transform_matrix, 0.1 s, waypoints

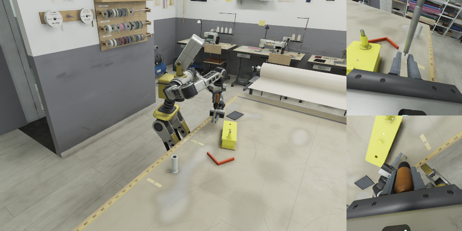R 372 -155 310, -1 0 -100, -64 -76 1, 33. L 371 -144 139, 0 -98 -21, -100 0 0, 16. Base. Camera 639 -1623 982, -33 81 -48, 93 38 1
right matrix: 0.764 -0.645 -0.012 0.372 -0.645 -0.764 0.002 -0.155 -0.011 0.006 -1.000 0.310; gripper: 0.033
left matrix: -0.004 -1.000 -0.004 0.371 -0.212 0.005 -0.977 -0.144 0.977 -0.004 -0.212 0.139; gripper: 0.016
base: 0.000 0.000 0.000

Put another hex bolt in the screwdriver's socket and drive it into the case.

right matrix: 0.758 -0.652 -0.017 0.372 -0.652 -0.758 0.006 -0.155 -0.016 0.007 -1.000 0.312; gripper: 0.000
left matrix: -0.005 -1.000 -0.004 0.371 -0.214 0.005 -0.977 -0.139 0.977 -0.004 -0.214 0.139; gripper: 0.013
